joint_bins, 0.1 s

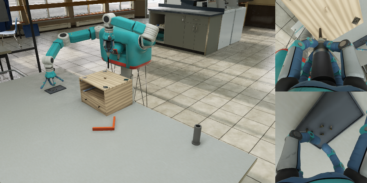R joints 76 46 -88 64 -85 69 126, 567 -294 809, -1 0 -100, 5 100 0, 8, tips 0 -11 111, 96 0 108, 0 11 111, -92 0 112. L joints 103 66 -62 115 -61 96 82, 366 183 1147, 2 -9 -100, 99 11 1, 22, tips 0 16 122, 17 0 122, 0 -20 122, -19 0 122. Torso joints 429. Base. Camera 1450 1383 1588, -68 -59 -43, -65 76 0

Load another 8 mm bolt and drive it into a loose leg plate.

128 128 128 128 128 128 128 17 128 128 128 128 128 128 128 128 128 128 128 128 126 137 130 133 130 131 124 15 128 128 128 128 128 128 128 128 128 128 128 128 128 128 128 128
